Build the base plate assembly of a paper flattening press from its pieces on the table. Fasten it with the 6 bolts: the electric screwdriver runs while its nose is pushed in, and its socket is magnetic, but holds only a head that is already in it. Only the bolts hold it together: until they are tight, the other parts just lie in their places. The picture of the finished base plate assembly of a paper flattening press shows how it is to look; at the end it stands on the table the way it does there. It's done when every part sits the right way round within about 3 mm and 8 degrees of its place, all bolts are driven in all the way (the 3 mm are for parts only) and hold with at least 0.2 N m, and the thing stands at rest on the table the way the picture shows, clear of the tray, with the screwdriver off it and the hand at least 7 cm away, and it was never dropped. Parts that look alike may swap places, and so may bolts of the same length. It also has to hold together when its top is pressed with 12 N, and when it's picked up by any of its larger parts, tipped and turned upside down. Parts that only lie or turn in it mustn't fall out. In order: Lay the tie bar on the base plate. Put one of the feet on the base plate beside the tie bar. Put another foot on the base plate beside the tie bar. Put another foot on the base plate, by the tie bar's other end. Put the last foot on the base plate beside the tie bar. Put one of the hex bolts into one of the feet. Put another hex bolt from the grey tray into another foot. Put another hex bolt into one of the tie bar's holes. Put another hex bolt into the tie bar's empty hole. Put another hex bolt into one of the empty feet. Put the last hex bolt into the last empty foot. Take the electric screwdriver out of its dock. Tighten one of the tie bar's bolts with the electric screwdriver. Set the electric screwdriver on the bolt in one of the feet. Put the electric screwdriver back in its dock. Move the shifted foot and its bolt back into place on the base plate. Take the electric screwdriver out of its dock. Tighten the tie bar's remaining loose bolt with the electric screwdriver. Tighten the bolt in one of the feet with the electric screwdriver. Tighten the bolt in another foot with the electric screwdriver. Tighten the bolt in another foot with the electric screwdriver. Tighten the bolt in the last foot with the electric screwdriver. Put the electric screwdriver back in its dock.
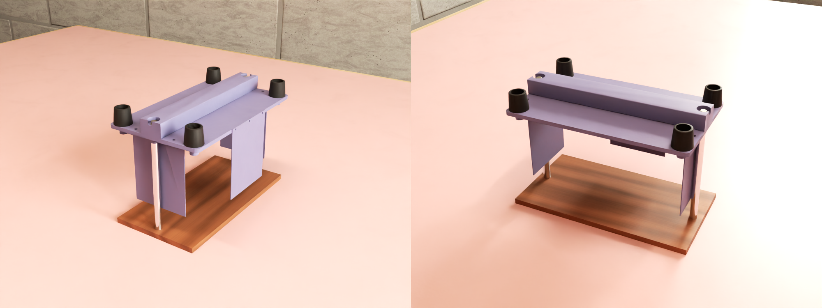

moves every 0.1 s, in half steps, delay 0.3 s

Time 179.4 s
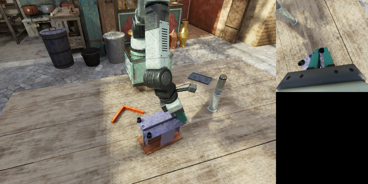C536 R546617364550587503507500400017e515499407

R498510500
R500508498
R500506500
R500500500
hold
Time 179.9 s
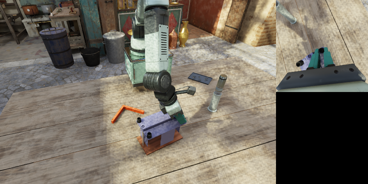C536 R546620364550587504507500400017e515500406

hold
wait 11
R500500500500500500509
hold
hold
hold
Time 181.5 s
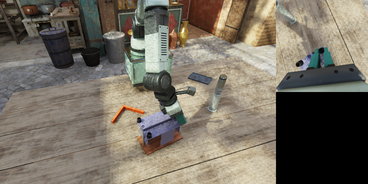C536 R546620364550587503507500400021e515500406

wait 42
R500498500
R502490500
R504478501
R506458501
R507440506500498500505
R516422513500494498500
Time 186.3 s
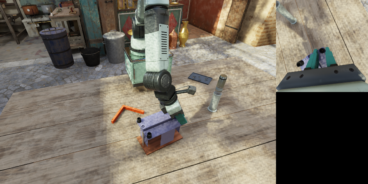C536 R546619364550587504507500400026e515500406

R525412519500490500503
R533416529500484500500
R537424538500480500504
R545428548500478500500
R553432558500476500507
